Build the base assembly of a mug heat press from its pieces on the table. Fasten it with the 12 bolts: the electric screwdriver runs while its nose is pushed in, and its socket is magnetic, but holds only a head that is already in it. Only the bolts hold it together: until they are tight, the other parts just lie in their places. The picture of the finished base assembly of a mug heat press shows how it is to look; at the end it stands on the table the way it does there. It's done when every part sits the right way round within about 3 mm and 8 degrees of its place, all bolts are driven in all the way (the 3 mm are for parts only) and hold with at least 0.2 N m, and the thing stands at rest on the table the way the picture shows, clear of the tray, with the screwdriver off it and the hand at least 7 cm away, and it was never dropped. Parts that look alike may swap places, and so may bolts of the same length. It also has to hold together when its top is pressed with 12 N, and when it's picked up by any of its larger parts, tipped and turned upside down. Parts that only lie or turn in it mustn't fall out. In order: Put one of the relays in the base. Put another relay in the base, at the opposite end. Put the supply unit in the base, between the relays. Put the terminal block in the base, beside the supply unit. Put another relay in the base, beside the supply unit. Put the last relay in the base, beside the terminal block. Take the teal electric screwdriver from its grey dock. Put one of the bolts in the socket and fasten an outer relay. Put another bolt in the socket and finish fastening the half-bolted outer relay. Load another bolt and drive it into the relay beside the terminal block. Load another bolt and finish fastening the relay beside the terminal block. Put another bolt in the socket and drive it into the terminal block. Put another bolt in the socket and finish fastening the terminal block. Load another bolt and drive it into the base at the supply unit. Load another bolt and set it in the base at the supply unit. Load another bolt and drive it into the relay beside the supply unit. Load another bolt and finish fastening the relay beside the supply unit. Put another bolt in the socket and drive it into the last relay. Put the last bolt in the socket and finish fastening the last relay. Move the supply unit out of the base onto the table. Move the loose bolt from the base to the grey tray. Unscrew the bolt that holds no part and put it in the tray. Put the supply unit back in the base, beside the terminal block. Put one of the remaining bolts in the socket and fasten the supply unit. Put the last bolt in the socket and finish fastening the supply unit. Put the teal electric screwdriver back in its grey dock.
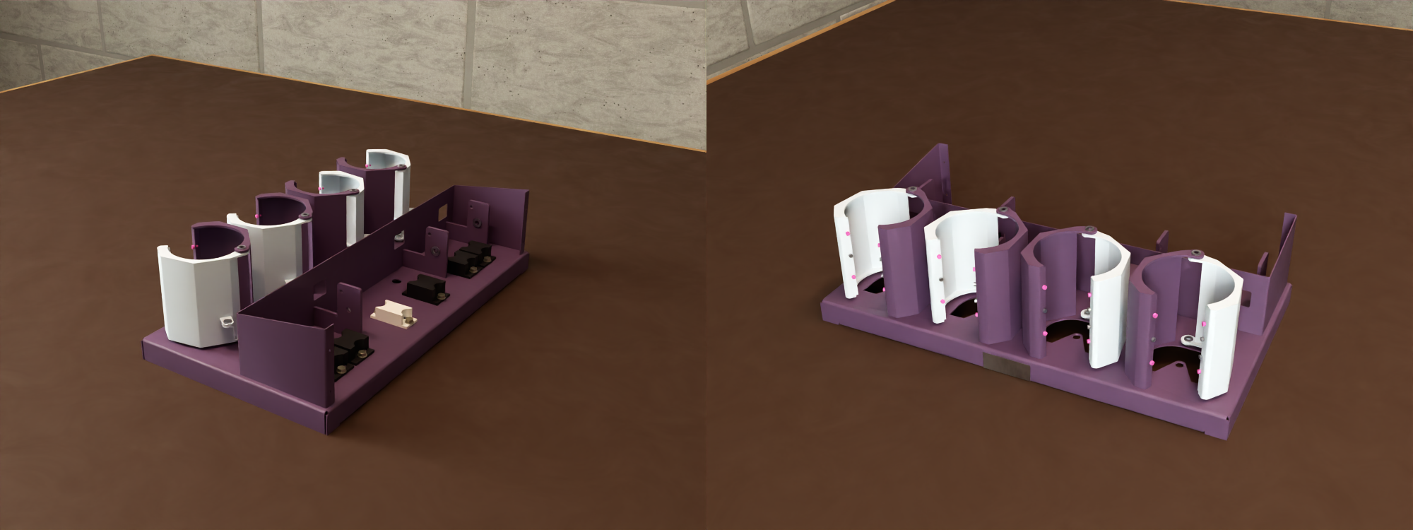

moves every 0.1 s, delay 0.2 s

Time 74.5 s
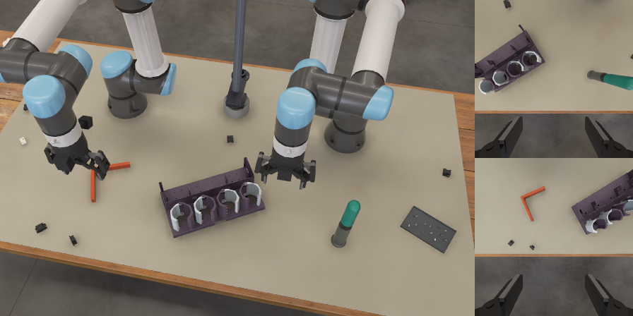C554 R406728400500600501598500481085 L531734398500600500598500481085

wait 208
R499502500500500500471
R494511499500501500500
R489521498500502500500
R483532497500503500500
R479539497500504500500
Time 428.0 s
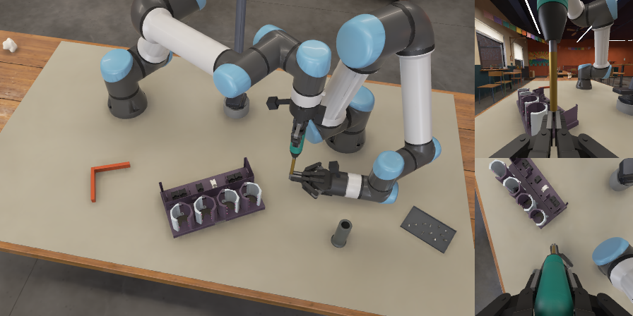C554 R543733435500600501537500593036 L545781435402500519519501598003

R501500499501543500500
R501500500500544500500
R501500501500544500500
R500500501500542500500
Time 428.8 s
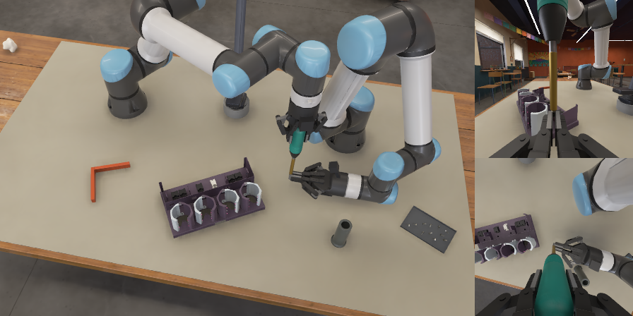C554 R543734435500600501600500508036 L545781435402499519519501598003

R500499499500454500500
R501500499500453500500
R501499500500453500500
R500498501500455500500
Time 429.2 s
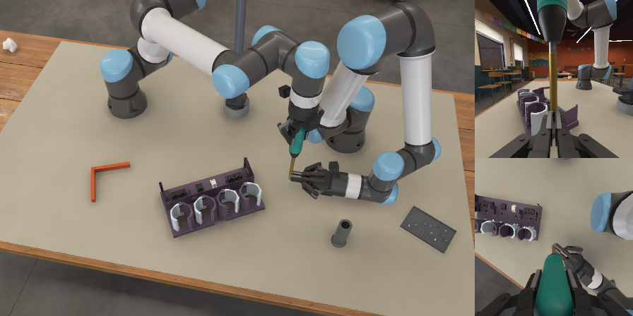C554 R543734435500600501582499557036 L545781435402499519519501598004

R500497501500463500500
R500497500500473500500
R500494500500486500500
R500491500500496500500
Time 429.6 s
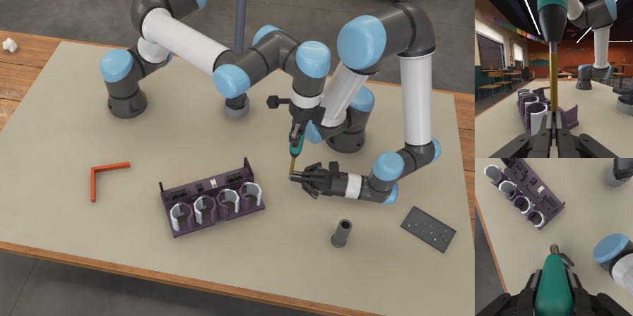C554 R543733435499600501534499594036 L545781435402499519519501598004

R500489500
R500490500
R500493500
hold
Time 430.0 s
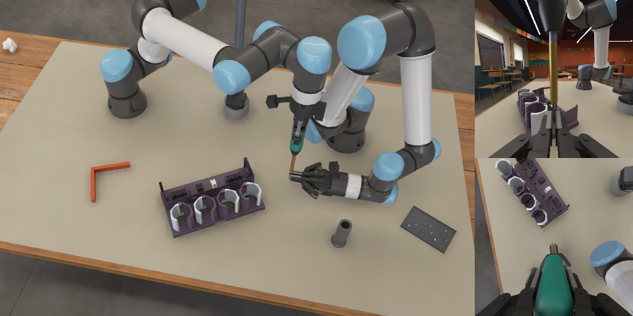C554 R543730435499600501527499596036 L545781435402499519519501598004

hold
hold
hold
hold
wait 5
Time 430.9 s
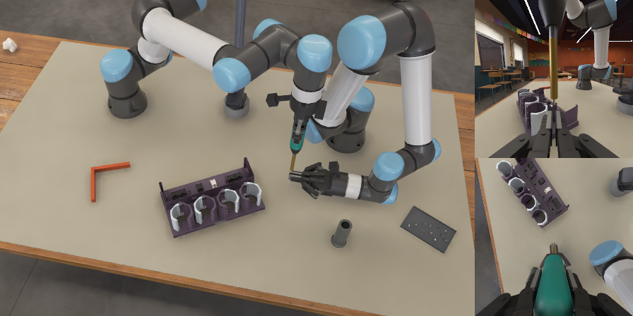C554 R543729435499600501527499596036 L545781435402499519519501598004

hold
hold
hold
hold
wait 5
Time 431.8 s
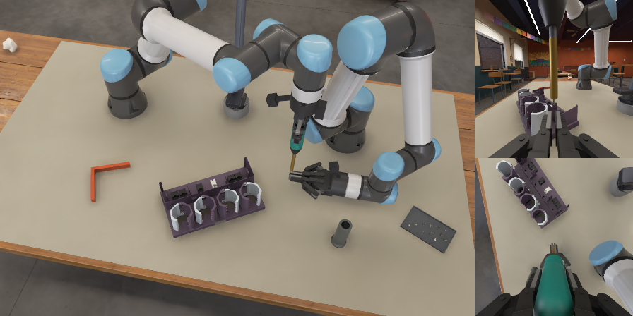C554 R543729435499600501527499596036 L545781435402499519519501598004

hold
hold
hold
hold
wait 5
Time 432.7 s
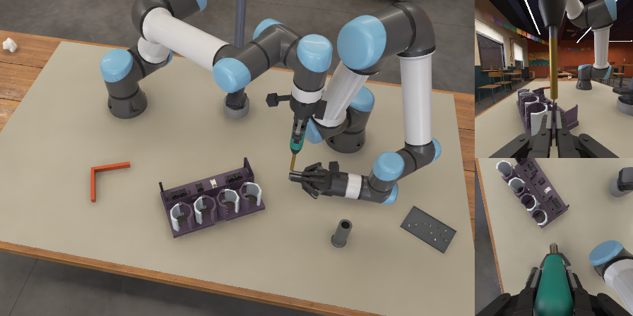C554 R543729435499600501527499596036 L545781435402499519519501598004

hold
hold
hold
hold
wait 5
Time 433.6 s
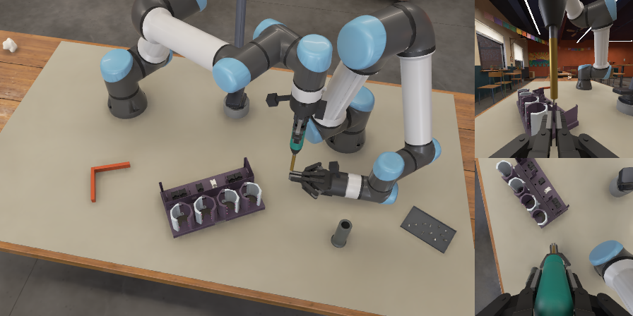C554 R543729435499600501527499596036 L545781435402499519519501598004

hold
hold
hold
hold
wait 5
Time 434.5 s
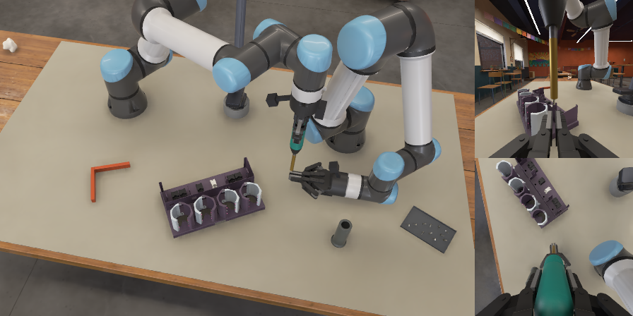C554 R543729435499600501527499596036 L545781435402499519519501598004

hold
hold
hold
hold
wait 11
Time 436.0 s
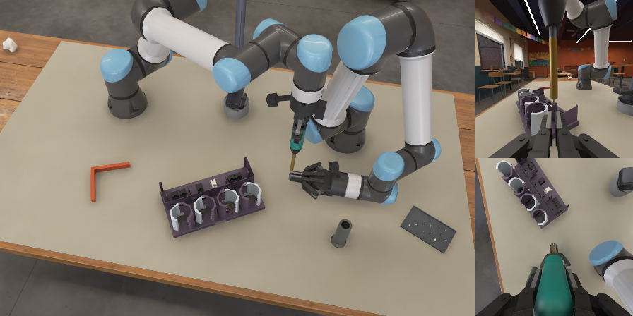C554 R543729435499600501527499596036 L545781435402499519519501598004

hold
hold
hold
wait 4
R499498500 L501500500500500500506
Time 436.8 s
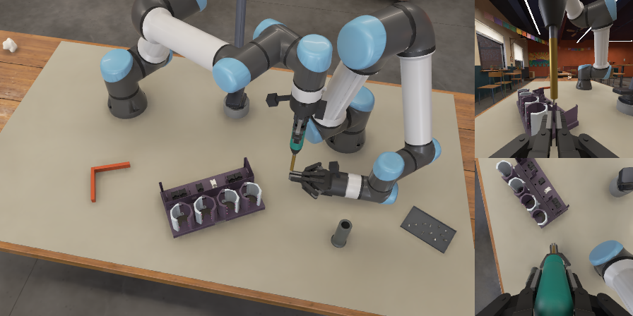C554 R543729435499600501527499596036 L545781435402499519519501598004

R494497503 L510500499
R487496506 L521500496499500499500
R475501512 L532502491491499496500
R464509518 L541506488480499492500
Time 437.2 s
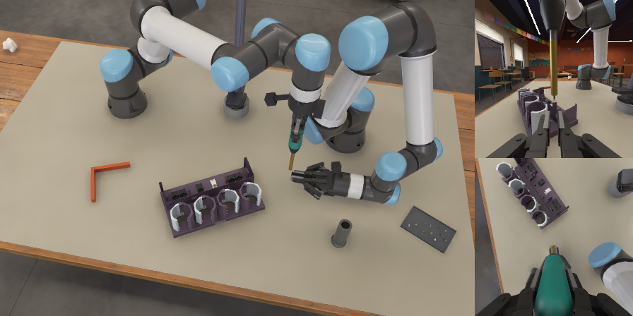C554 R541729436499600501527499596036 L548781435402499519519501598010

R458513521 L546508485470501488500
R456514522 L549510483463503484500
R455514522 L552511481460506481500
R456515521 L552511481460508480500
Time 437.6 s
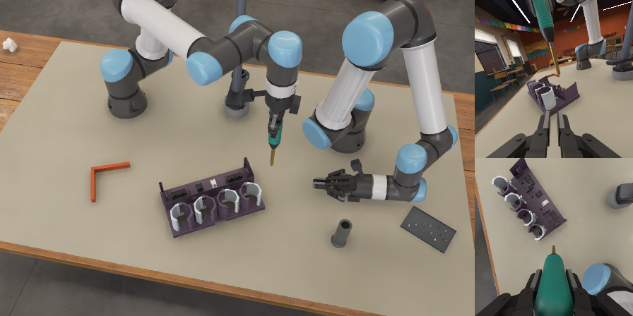C554 R525733444500600501527499596036 L566783429403518515521531593010

R459516520 L552511481460512479500
R463518518 L552510481462515478500
R473523514 L554510481464518477500
R485528508 L554510481466520476500
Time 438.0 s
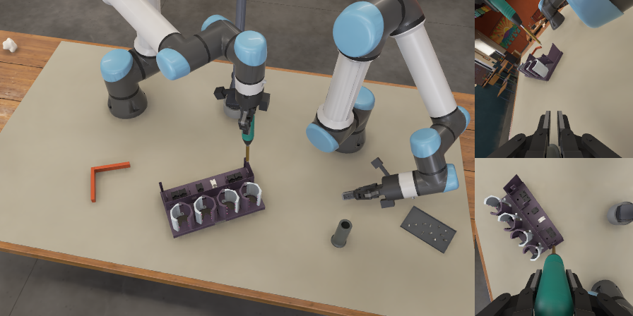C554 R507741453500600501527499596036 L589788421415552507546568557010

R493532503 L554511481469523475500
R498530501 L553510482471525475500
R500523500 L554509482474527474500
R500516501 L556509481476529472500
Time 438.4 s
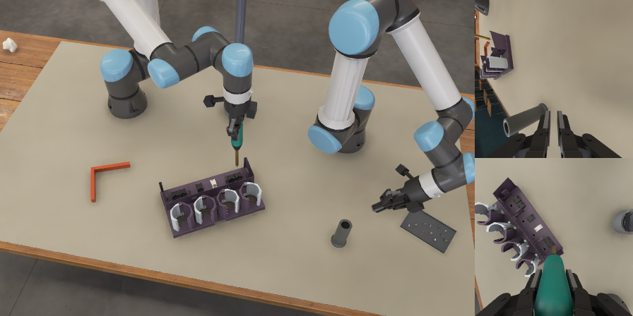C554 R501754456499600502527499596036 L612793413438578498578562503010

R500507501 L554509481479530472500
L551510482483529473500
L542515485488524477500
L529521490492517482500
